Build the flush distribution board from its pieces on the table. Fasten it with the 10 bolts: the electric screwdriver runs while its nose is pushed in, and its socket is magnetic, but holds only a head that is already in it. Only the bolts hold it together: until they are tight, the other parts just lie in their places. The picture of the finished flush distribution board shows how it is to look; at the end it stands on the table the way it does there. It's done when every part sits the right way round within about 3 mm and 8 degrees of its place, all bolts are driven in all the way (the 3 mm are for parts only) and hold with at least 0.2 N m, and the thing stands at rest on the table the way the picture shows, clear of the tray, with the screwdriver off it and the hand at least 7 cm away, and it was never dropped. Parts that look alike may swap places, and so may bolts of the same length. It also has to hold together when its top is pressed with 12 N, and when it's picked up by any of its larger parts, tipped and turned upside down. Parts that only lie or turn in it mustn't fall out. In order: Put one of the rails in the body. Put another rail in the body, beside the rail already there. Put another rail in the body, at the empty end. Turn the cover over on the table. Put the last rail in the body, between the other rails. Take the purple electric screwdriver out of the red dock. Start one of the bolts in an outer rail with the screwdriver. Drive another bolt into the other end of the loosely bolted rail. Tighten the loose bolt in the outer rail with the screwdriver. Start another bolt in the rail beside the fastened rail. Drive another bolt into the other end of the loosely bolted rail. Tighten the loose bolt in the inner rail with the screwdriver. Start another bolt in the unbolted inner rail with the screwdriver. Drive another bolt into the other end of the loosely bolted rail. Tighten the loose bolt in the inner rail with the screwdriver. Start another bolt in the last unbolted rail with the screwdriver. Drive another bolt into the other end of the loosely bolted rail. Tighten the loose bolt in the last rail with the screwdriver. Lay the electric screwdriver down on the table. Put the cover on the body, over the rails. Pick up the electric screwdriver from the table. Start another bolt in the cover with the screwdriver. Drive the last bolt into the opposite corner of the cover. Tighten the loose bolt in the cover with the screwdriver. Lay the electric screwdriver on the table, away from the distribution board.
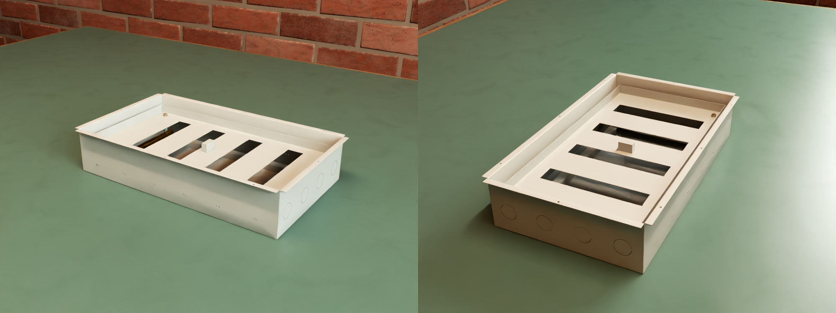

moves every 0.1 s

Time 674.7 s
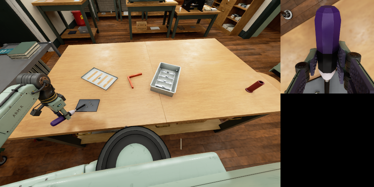C553 R392631309492598484409500542030e412566230 E492554

R501499519500507500500
R502499518500506500500
R501499516500505500500
R500499512500505500500
R496498509501508500500
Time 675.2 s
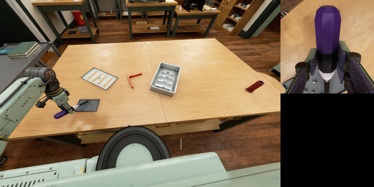C553 R393631317491598484415500552030e410567238 E492554

R491498509501513500500
R488499510500516500500
R488500512500516501500
R489500512500516501500e499498509
R491499513500516500500
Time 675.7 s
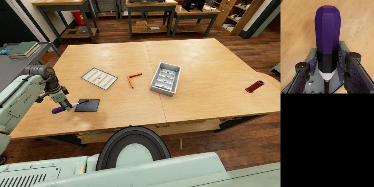C553 R387631323487598488432500573030e409568242 E492554

R491498513500516500500
R493499514501516501500
R494499515501516501500
R495499516500516500500
R497499513500512500500
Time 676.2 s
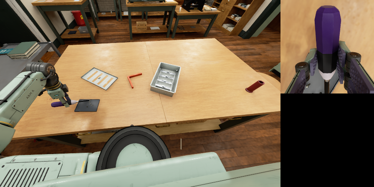C553 R383631331484598492456500590030e409569247 E492554

R501499509500508500500
R507499504500504501500e501497501
R512500502
R516500501
R518499501500499500500
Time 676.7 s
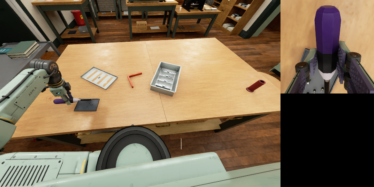C553 R387629333483598493463500593030e409567248 E492554

R519499501
R520499501e500496499
R517499501
R513499501
R509500501
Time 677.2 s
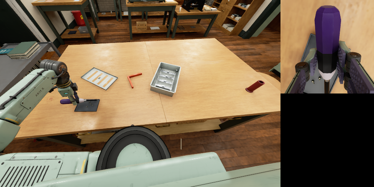C553 R396630333483598493463500593030e409567248 E492554

hold
hold
R500500500501499500500
hold
hold
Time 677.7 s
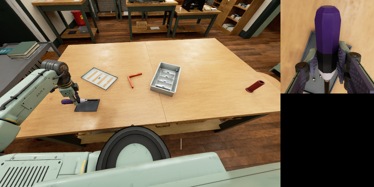C553 R397630333483598493463500593030e409567247 E492554

R500499501
R501499502
R502499503501500500500
R503499503
R504500502
